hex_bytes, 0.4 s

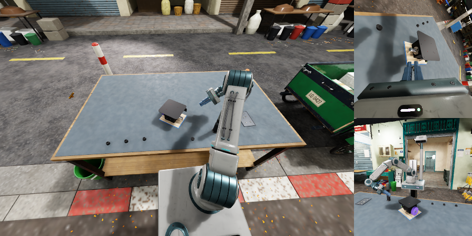R 176 605 613, -80 55 -23, -59 -68 43, 6. Base. Camera 754, 0 78 62, 100 0 0

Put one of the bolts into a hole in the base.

8B2A9FA456DD9DBD08FF5800800800
